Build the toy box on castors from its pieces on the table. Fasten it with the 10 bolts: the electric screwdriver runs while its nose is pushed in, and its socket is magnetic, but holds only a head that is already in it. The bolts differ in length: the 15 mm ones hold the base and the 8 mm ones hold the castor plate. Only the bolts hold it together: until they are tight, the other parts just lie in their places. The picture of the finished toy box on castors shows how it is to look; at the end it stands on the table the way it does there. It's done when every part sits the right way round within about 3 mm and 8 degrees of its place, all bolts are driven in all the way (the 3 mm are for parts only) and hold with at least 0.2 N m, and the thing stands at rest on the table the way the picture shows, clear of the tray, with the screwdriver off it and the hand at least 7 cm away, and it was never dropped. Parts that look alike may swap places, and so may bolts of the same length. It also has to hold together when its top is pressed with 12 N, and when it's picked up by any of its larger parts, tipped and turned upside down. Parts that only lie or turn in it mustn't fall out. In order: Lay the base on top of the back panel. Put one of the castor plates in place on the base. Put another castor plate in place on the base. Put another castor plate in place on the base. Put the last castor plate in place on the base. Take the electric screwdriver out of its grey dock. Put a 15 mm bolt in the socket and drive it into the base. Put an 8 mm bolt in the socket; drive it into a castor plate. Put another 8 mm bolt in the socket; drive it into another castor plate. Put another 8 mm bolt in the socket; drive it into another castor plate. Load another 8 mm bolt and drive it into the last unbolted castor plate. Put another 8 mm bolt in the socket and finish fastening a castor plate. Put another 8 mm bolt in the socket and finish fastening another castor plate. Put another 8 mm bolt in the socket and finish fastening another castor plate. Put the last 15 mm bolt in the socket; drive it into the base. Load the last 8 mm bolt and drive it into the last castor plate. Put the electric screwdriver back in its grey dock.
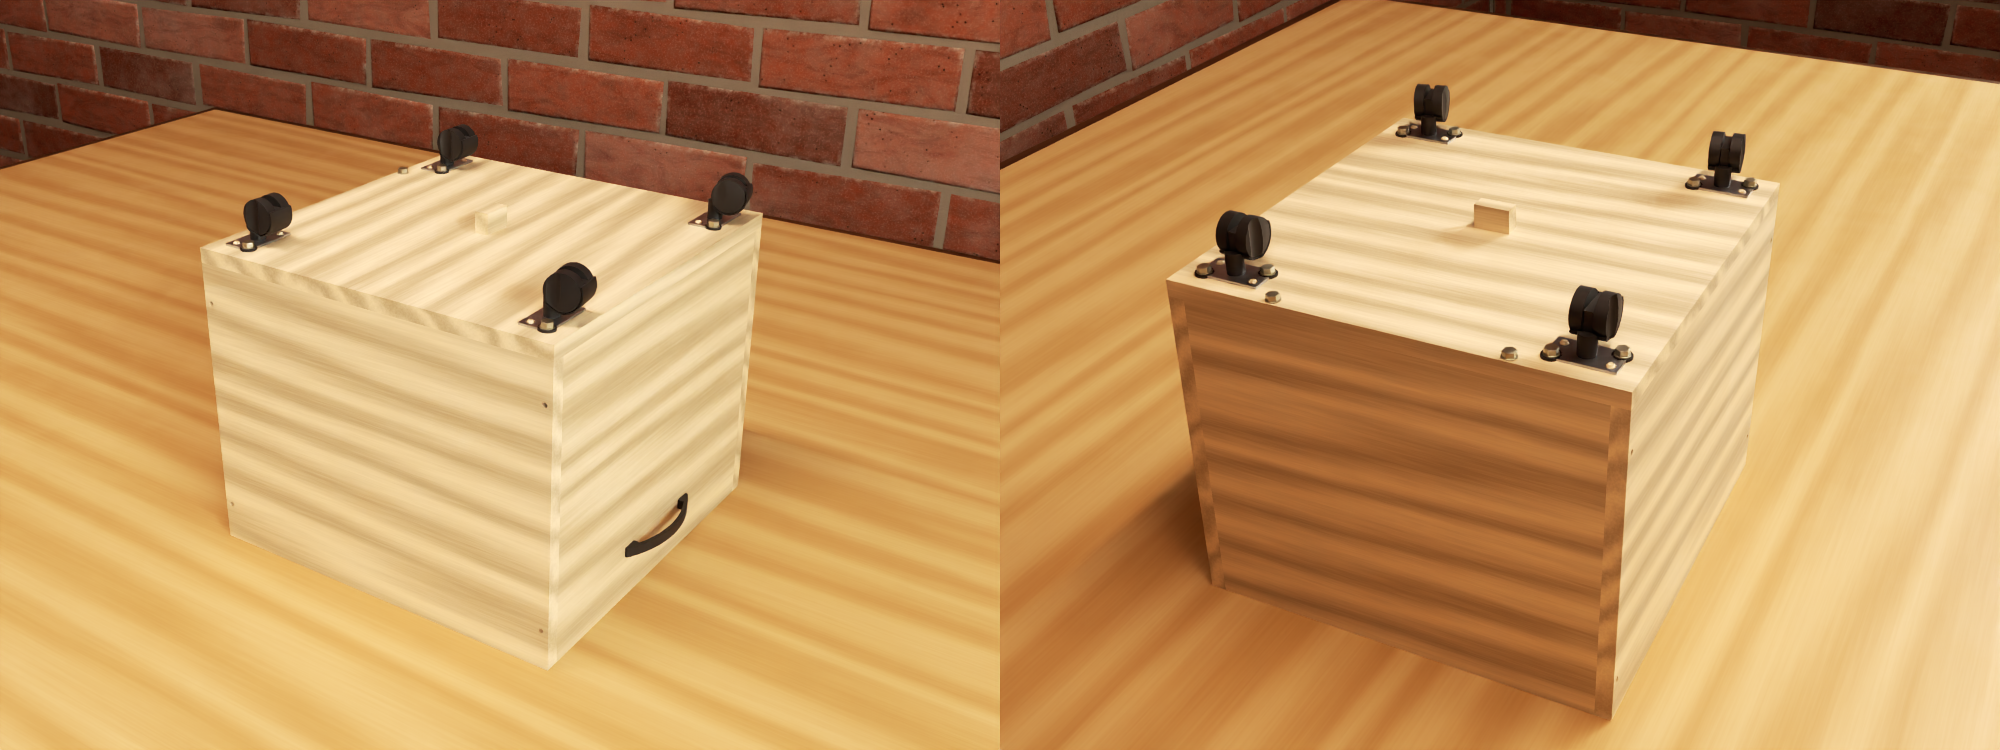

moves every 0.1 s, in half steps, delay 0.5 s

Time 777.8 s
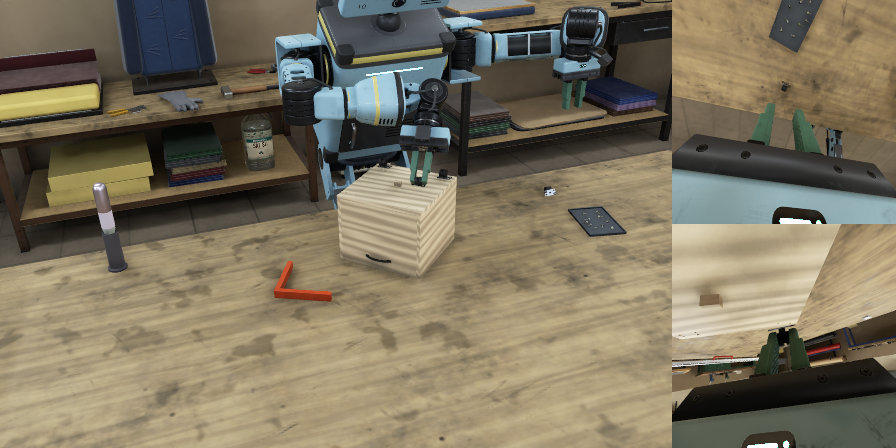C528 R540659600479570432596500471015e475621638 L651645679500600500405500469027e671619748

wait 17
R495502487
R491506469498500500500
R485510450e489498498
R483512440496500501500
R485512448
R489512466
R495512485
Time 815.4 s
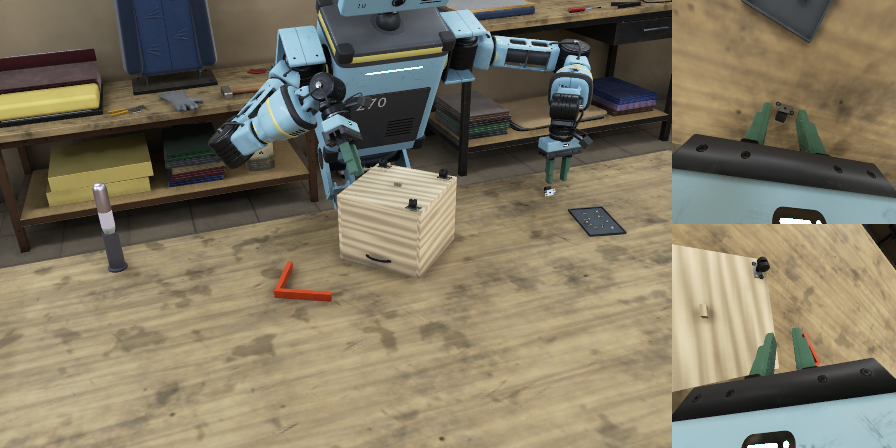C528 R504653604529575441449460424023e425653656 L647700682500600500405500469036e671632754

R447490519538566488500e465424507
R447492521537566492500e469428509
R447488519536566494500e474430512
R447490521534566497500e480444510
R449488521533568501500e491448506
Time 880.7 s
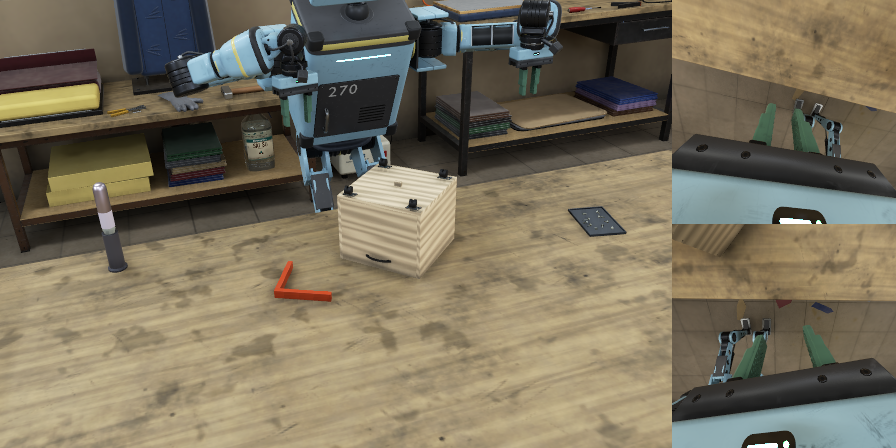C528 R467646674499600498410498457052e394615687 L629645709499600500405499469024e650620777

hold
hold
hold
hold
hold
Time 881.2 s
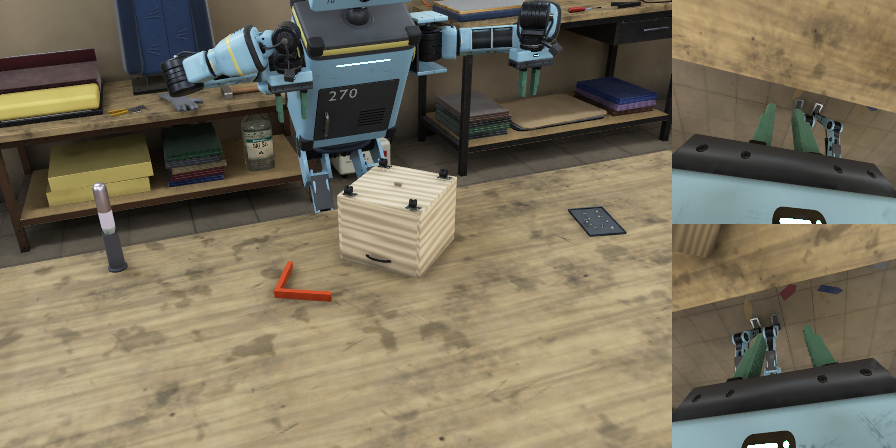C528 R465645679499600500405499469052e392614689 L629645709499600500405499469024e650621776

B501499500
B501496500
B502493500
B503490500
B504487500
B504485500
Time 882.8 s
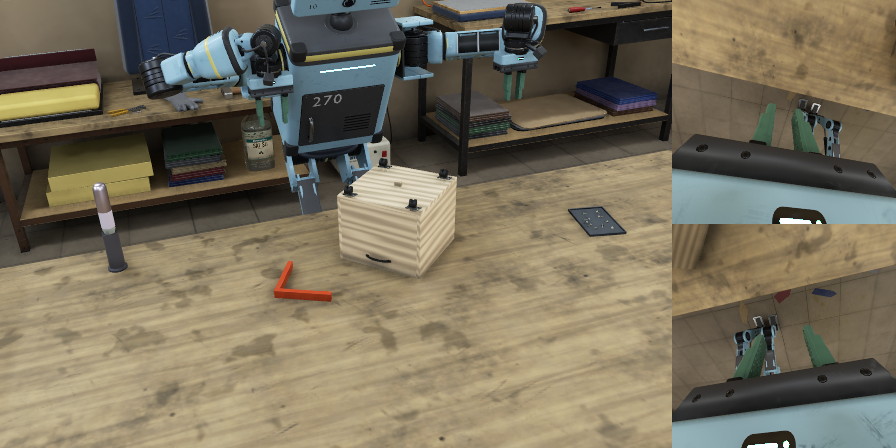C528 R450645669499600500405499469052e376614679 L614644699499600500405499469024e634620766

B510464499
B510463500
B510462500
B511461500
B511460499
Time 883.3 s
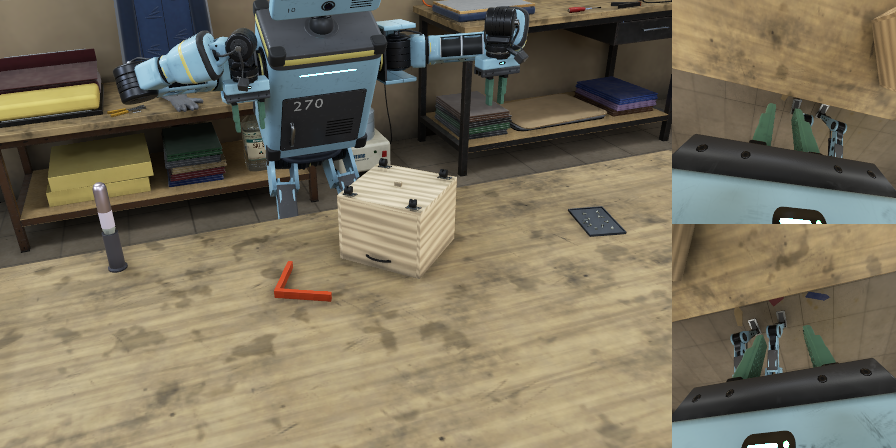C528 R435645659499600500405499469052e361614669 L599644689499600500405499469024e619620756

B511460499
B511460499
B511460500
B511460500
B511461500
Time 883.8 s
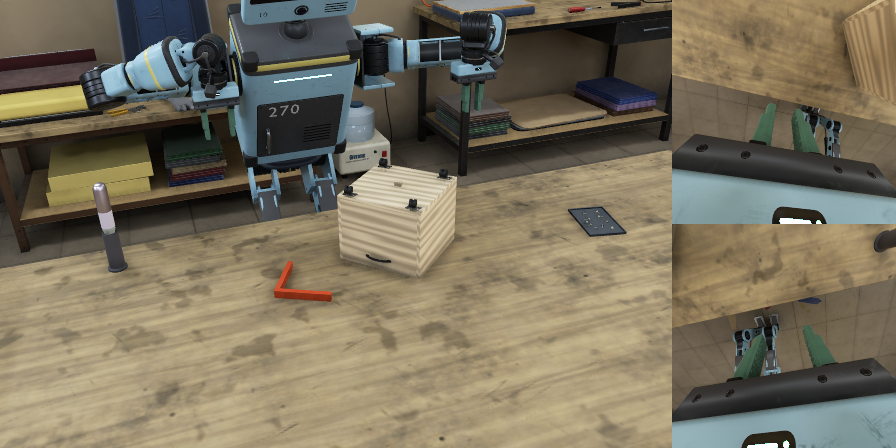C528 R417645648499600500405499469052e342614657 L580644678499600500405499469024e600620744

B511462500
B511463500
B510463499
B510464499
B510466500
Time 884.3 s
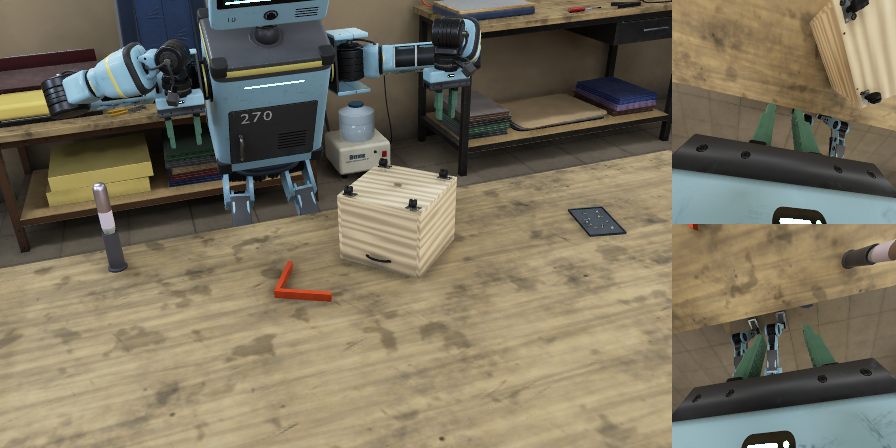C528 R397645636499600500405499470052e323614645 L561644665499600500405499469024e581620731

B509467500
B508469500
B508471499
B508473499
B507475500
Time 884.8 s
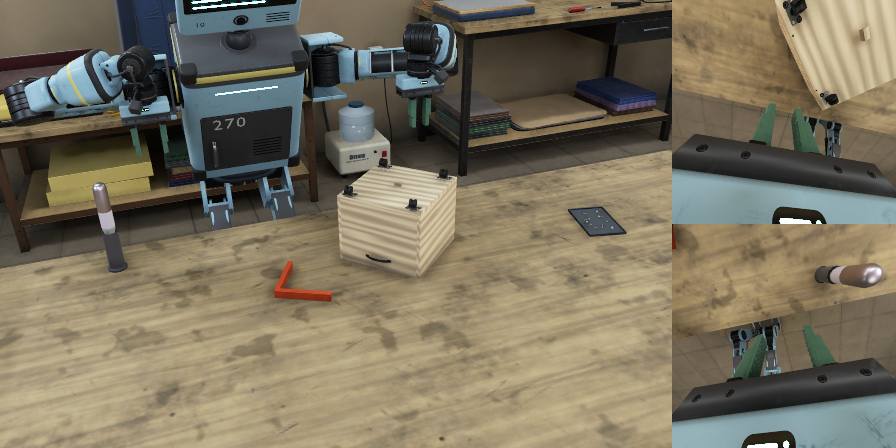C528 R379645625499600500405499470052e305614634 L543644654499600500405499470024e564620720

B506477500
B506479500
B505481500
B504484500
B504487500
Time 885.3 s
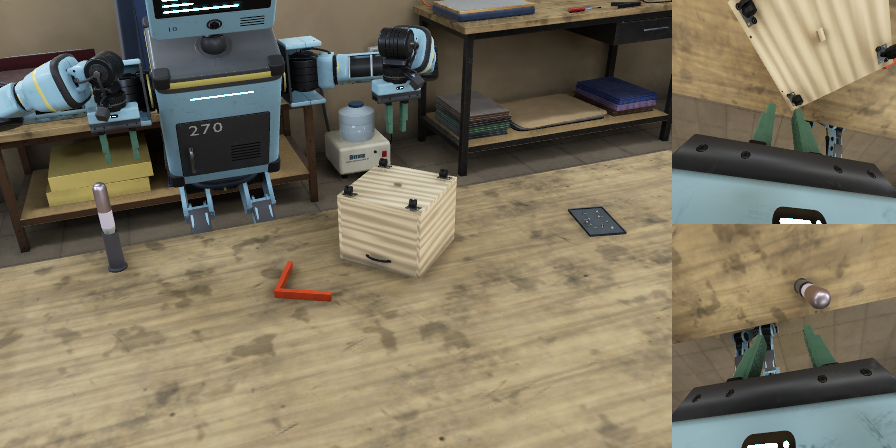C528 R365645616499600500405499470052e292614626 L529644645499600500405499470024e550620711

B503490500
B502492500
B502495500
B501497500
hold
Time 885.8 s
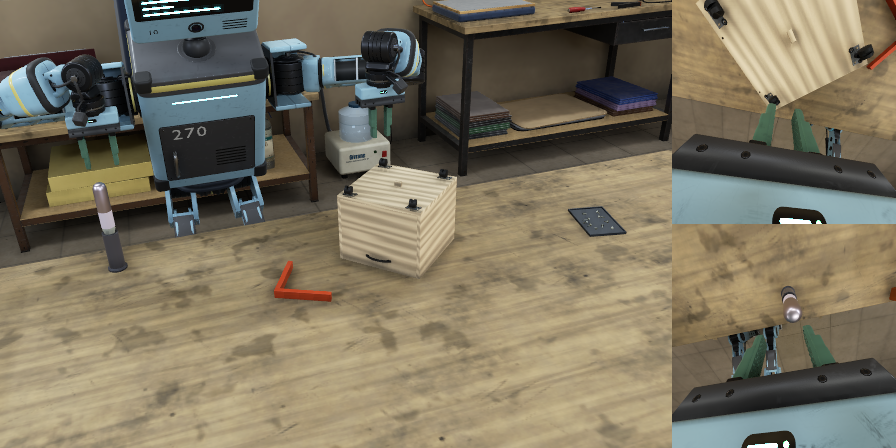C528 R356645610499600500405500470052e283614621 L520644639499600500405499470024e542620706

hold
hold
hold
hold
hold
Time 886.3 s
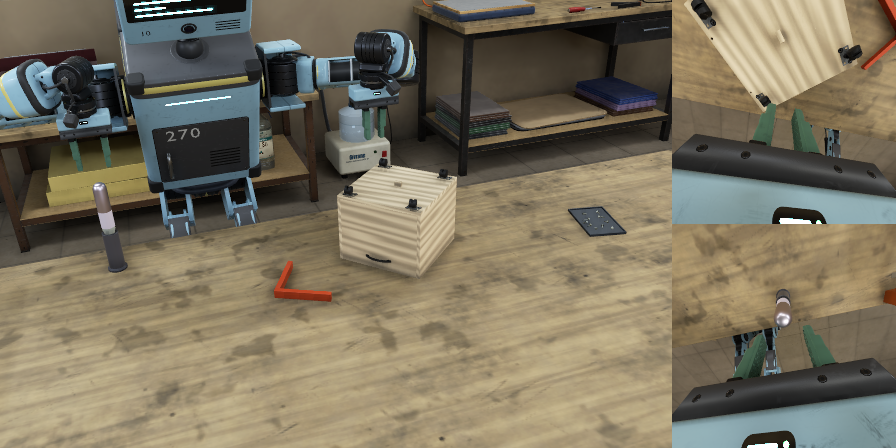C528 R353645608499600500405499470052e281614619 L517644637499600500405499470024e540620704

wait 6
R506504501500498500500
R513508501
R510510500500498500500
R504508499
R500506500
R500506500
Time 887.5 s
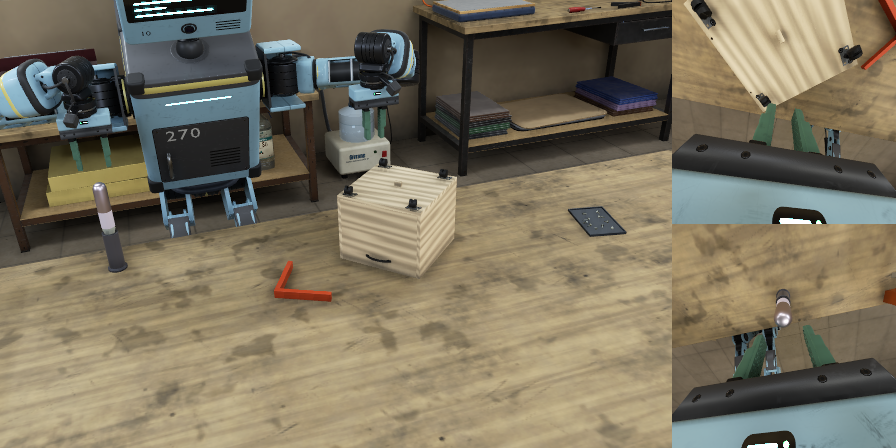C528 R353645608499600500405499470052e281614619 L517644637499600500405499470024e540620705

R500504500
hold
hold
hold
hold
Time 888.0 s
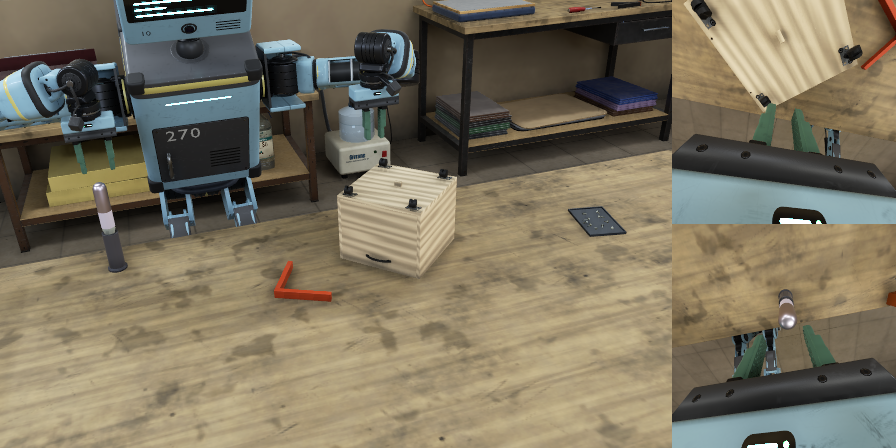C528 R355647608499600500405499468052e282614618 L517644637499600500405499470024e540620705

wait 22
R497510497
R494522493
R494540491
R494556493
R497566497
R500568498
R502566500
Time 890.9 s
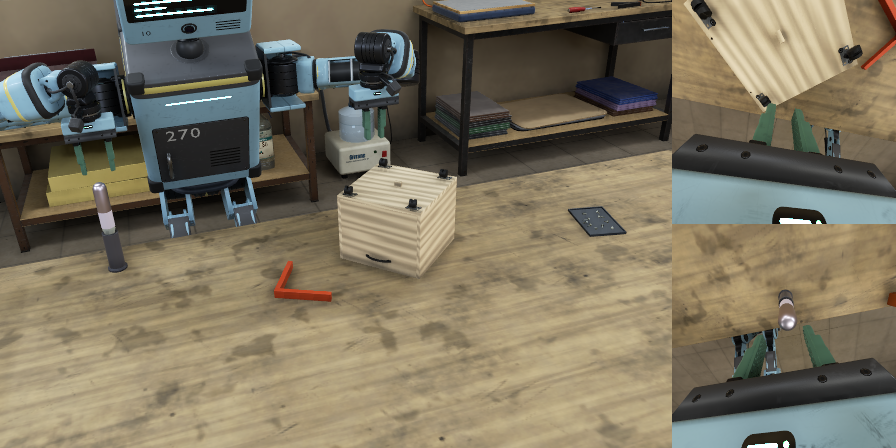C528 R355649608499600500405499469052e281616619 L517644637499600500405499470024e540620705

R505562503
R503546503
R500530500e495504505
R498516498 Le500500500
R498510500e497500503
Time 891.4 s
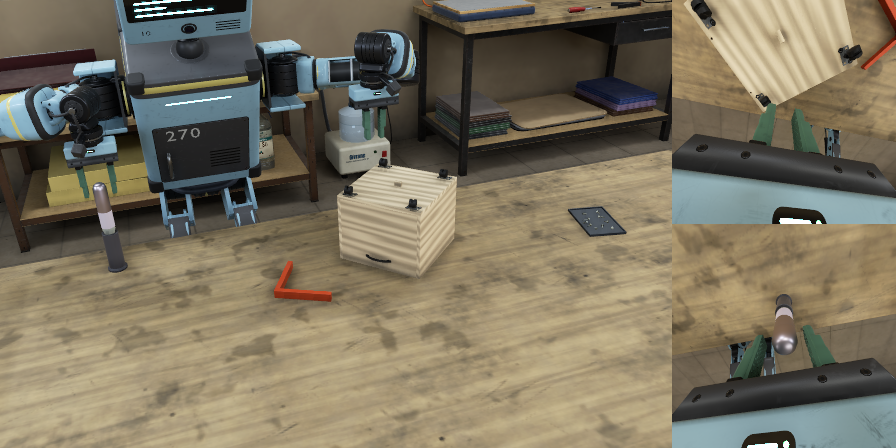C528 R354665607499600500405499469052e279623620 L517644637499600500405499470024e540620705

hold
R502498498
R500502500
hold
R500500500500500500460
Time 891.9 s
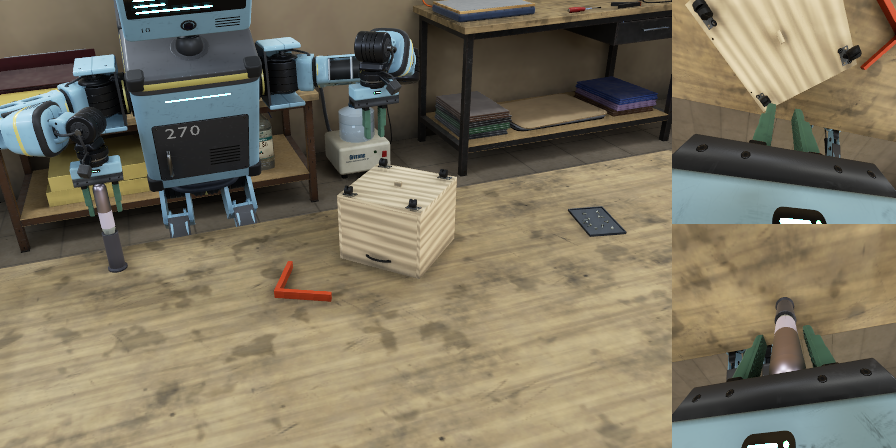C528 R354675607499600500405500468052e279626620 L517645637499600500405499470024e540620705

R500500500500500500460
R500500500500500500460
R500500500500500498465
hold
hold
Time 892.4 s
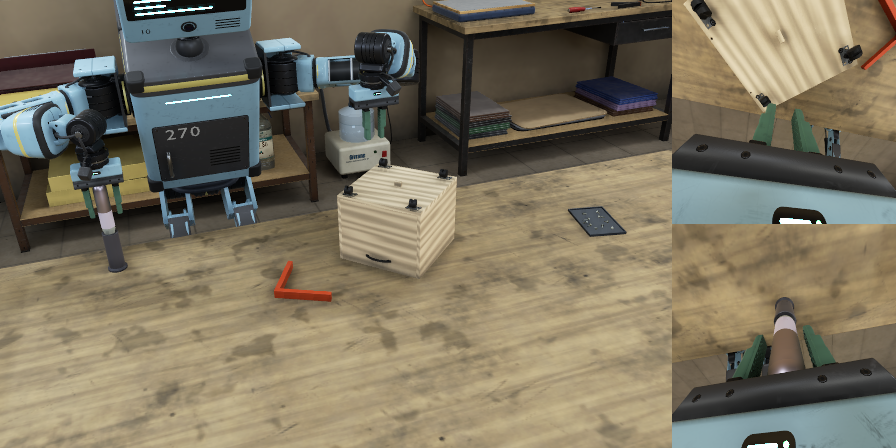C528 R354675607499600500405500468052e279625620 L517644637499600500405499470024e540620705

hold
hold
hold
hold
hold
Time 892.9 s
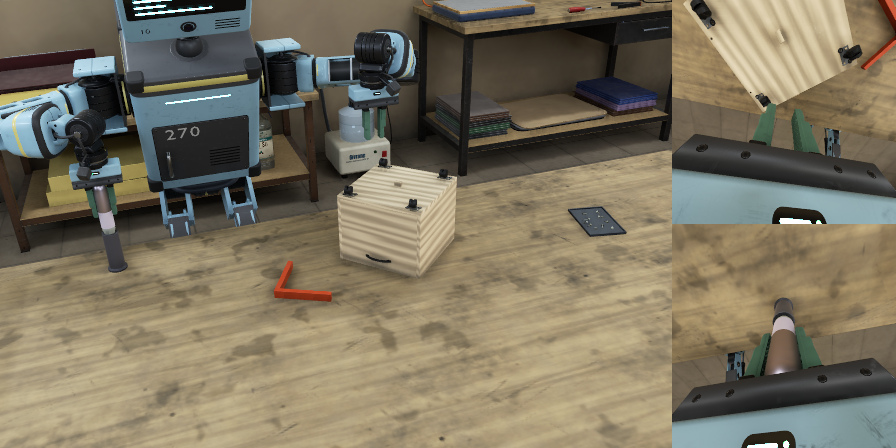C528 R354675607499600500405499469032e278625621 L517644637499600500405499470024e540620705

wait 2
R504488501
R504472499
R504452499
R502438500
R500428500
R500424500
R502426500
R504432501e513468493
R502444500 Le500504498
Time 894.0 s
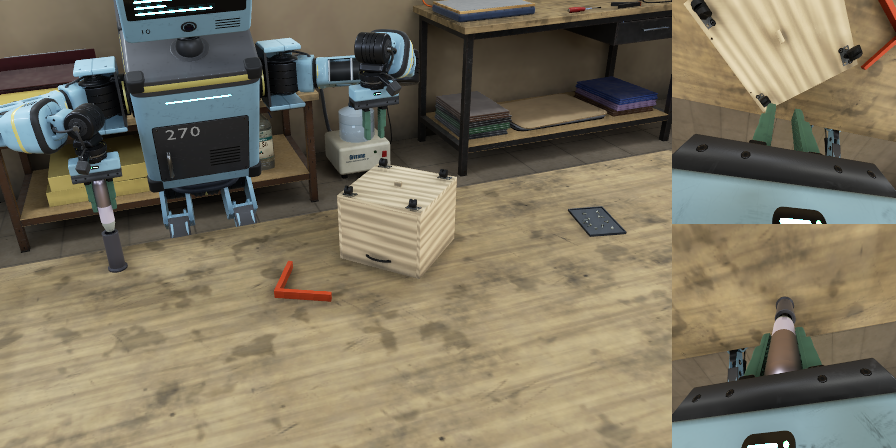C528 R354668607500600500405500468032e279622620 L517644637499600500405499470024e540620705

R498458498e506480499
R496478499
R500484498498500500500
hold
R500498500
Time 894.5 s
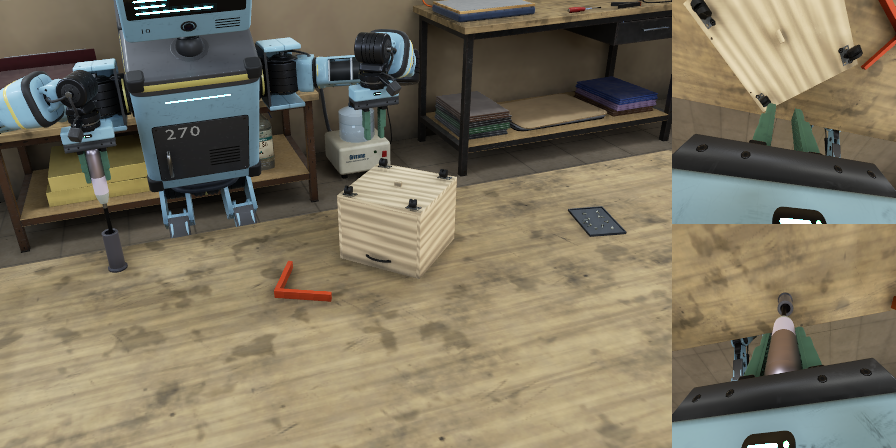C528 R355648607500600500405500469032e282615618 L517644637499600499405499470024e540619705

hold
hold
hold
hold
hold
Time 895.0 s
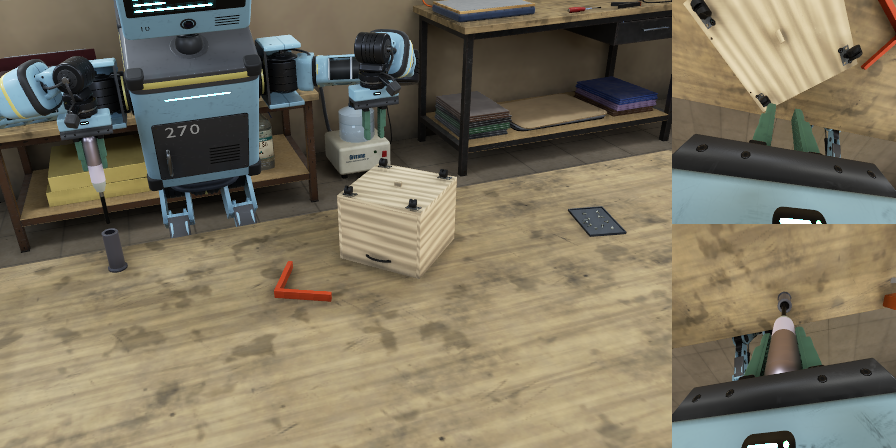C528 R354644606500600500405499468032e282614618 L517645637499600500405499470024e540620705

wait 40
R498496500 L500496500
R498482500e503506495 L500482500e498504492
R498462502 L500464502498500500500e496490493
R498448502498500500500e511486496 L500450500e496464499
R500440502e514482497 L500440500498500498500e493444504
R500446500500500500500e513474501 L498444500e493442504
R500448498e510468508 L498452500e491448504
R500464500e508478509 L500468500e491462504
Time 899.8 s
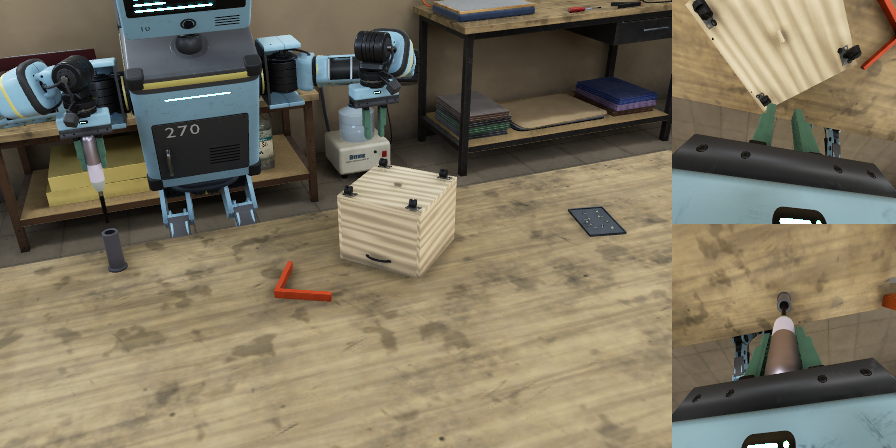C528 R354642607500600500405500468032e283613618 L517642637499600499405499470024e539619704

R502484500502500502500 L502486500502500502500
R502500500 L502504498
hold
R500494500
L498496502500500500500
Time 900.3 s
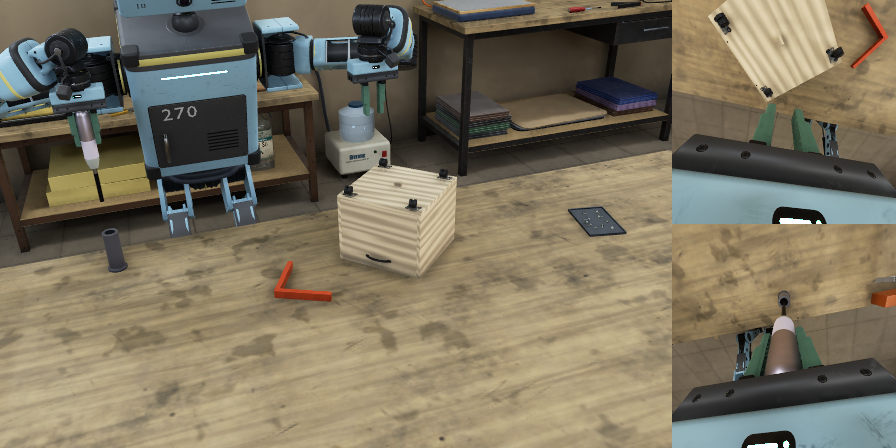C528 R354627607500600498405500468032e285606618 L517627637500600498405499470024e538605704

L500498502
hold
hold
hold
hold
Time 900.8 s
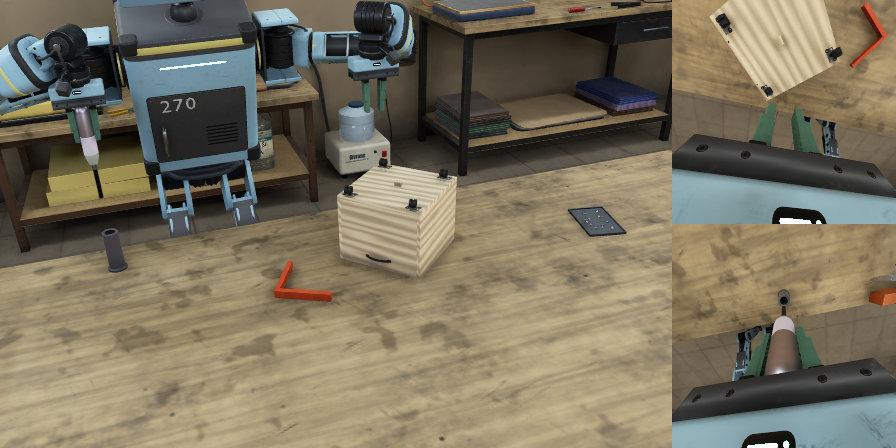C528 R354627607499600500405499469032e286606618 L517627637499600499405499470024e538605704

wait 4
L498500500500500500491
R512494498e507492494 L492506493500494500500
R527490494e518480488 L485516485500486500500e498490490
R543488489e529468482 L476526472500476500500e497484484
R554486486e538460478 L466534464500468500500
R566482484e548448476 L459542453500460500500e489502459
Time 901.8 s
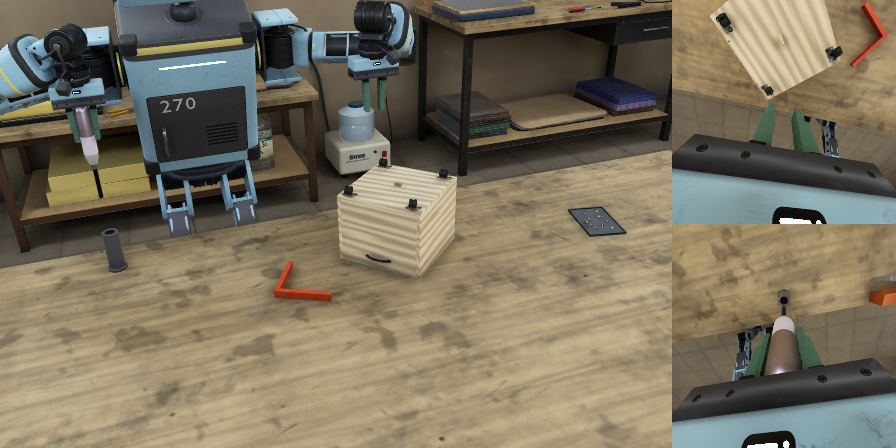C528 R354627607499600500405499469032e286606618 L517627637499600500405499470023e538605704

R576478482e555436478 L456550446500452500500
R582476481e562430483 L453556444500450500500
R585474478500500498500e570432485 L452556445500450500500
R590478479 L454550448498454500500
R590486481e586476480 L460550457500460500500
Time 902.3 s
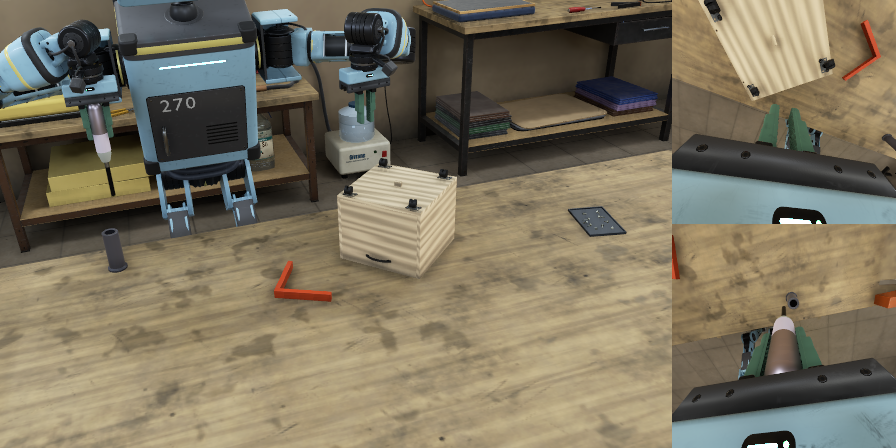C528 R366624603499600500405499468032e295597612 L510634629499600500415499447015e536604698

R592476481 L470528463498470498500
R590480481 L477524478500478500500
R583480485 L487512488498486500500
R571482487 L495506495
R555486488
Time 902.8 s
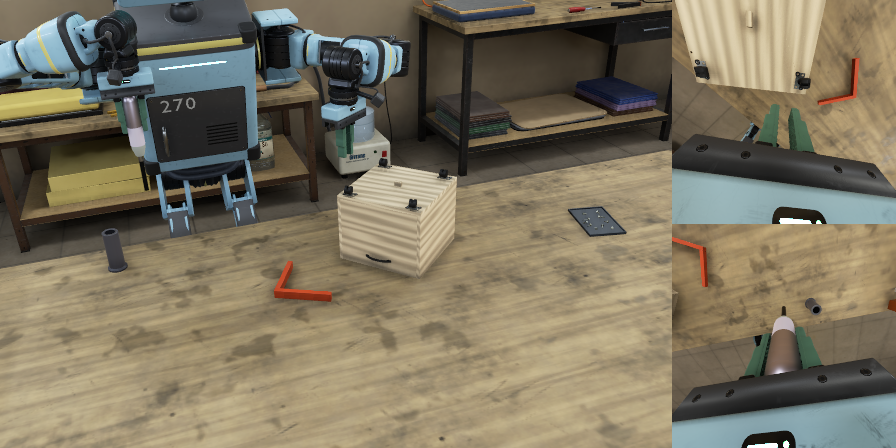C528 R389619598500600500405500468032e315583607 L498649615499600500446500416015e530609683

R539490490
R521492493
R508496498
hold
hold
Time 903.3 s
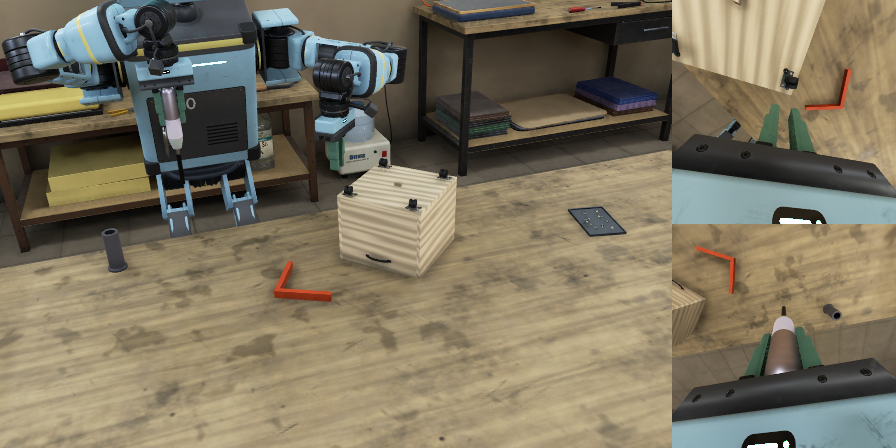C528 R410614594500600500405500468032e337580606 L494652611499600500456500410015e528610680

R500498500
hold
hold
B500502500
B500504500
B501506500
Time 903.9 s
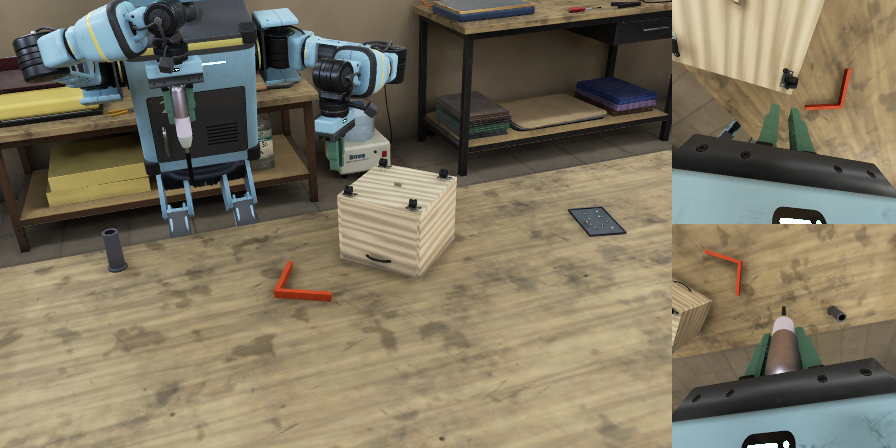C528 R413614593500600500405500469032e340579606 L494652611499600500455500410015e528610680

B501508500
L500500500 B501510500
B501512500
B501514500
B501515500
B502517500
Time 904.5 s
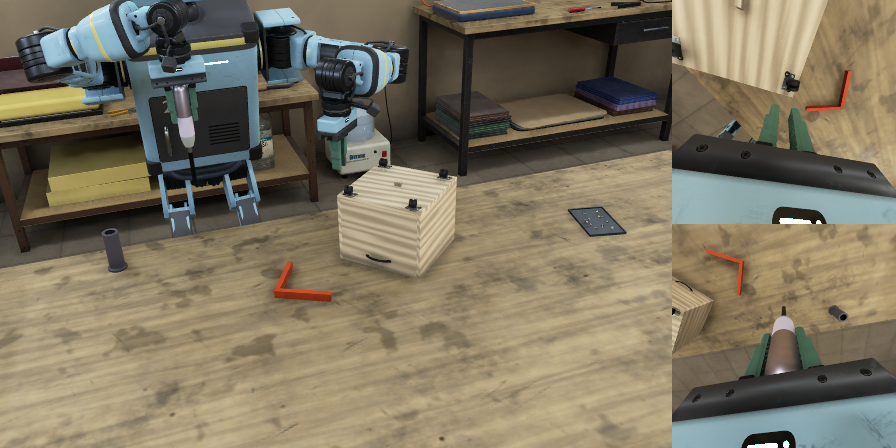C528 R415614593500600500405500468032e342579607 L497652612499600500456500410015e531610680

B502519500
B502521500
B502523500
B503525500
B503527500
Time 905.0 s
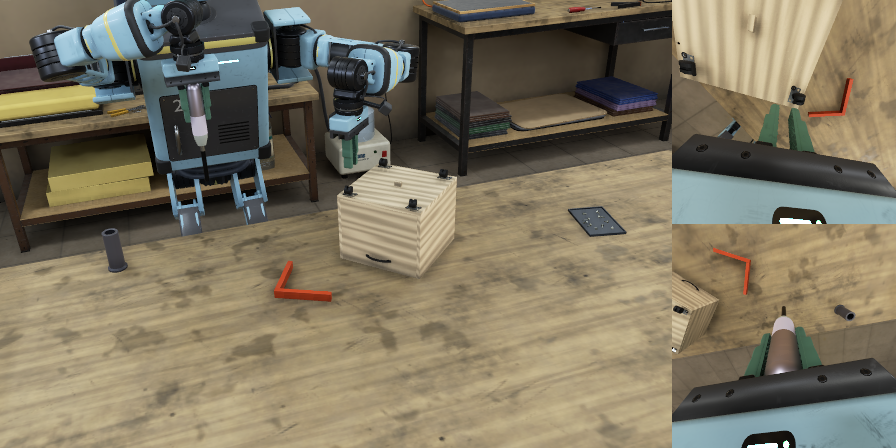C528 R423614595500600500405500468032e350579608 L504652614500600500456500410015e538610682

B502528500
B502529500
B503530500
B503532500
B503533500
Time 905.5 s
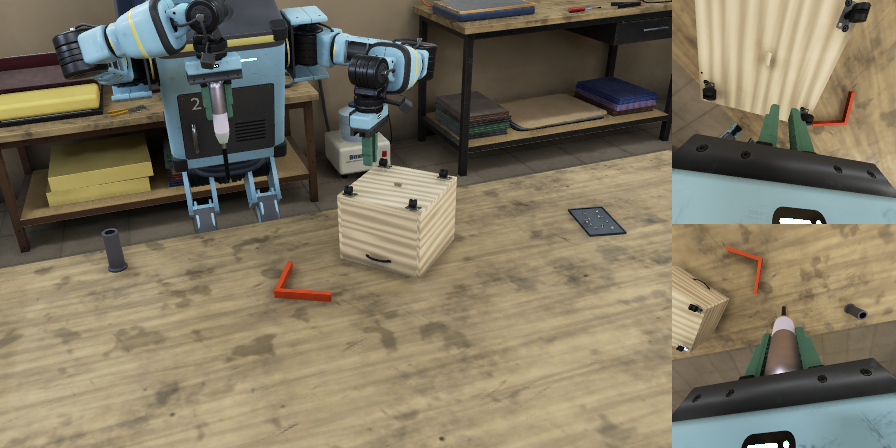C528 R436614597500600500405500468032e362579611 L517652616500600500455500410015e551610684

B504535500
B504535500
B503536500
B503537500
B504538500
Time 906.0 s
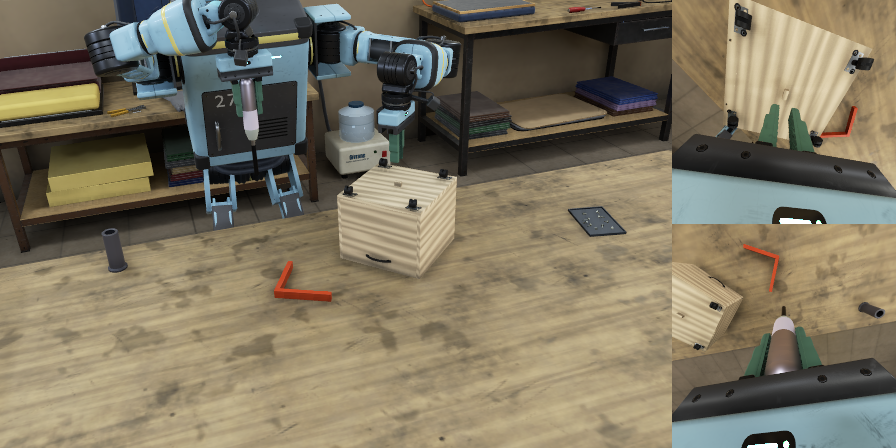C528 R452614601500600500405500468032e379579614 L533652619499600500455500410015e568610688

B504539500
B504540500
B504540500
B504540500
B504540500
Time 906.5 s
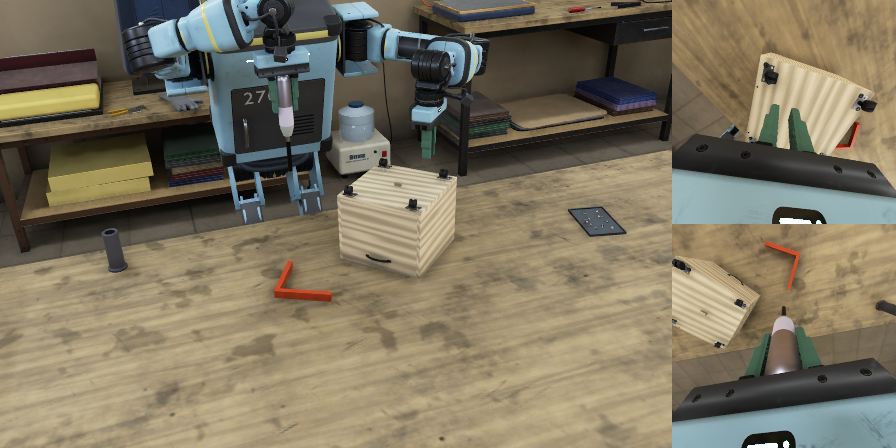C528 R472614605500600500405500468032e399579618 L553652623500600500455500410015e587610691

B504541499
B504541500
B503541500
B503540500
B504540500
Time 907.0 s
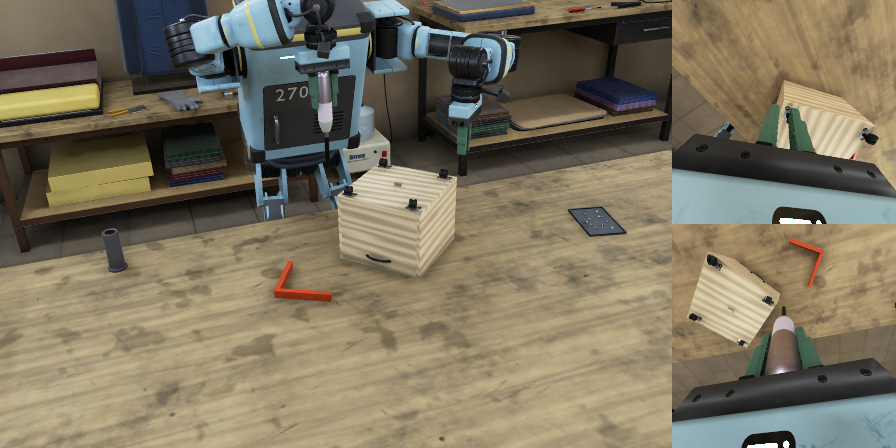C528 R493614609500600500405500468032e420579622 L575652628499600500456500410015e609610696

B504540500
B504539500
B504539500
B504538500
B503538500
